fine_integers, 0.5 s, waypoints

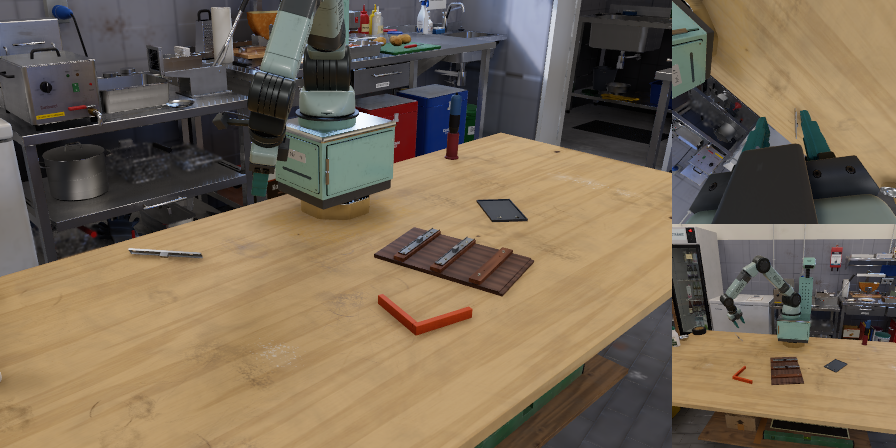R 207 -385 221, -46 16 -87, 66 -60 -46, 46. Camera 1220 -1065 647, -69 60 -40, 66 75 0
20692,-38452,22117,-24747,-11674,5090,4568

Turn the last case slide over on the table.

6674,-48360,14853,-24101,-9707,3460,4568
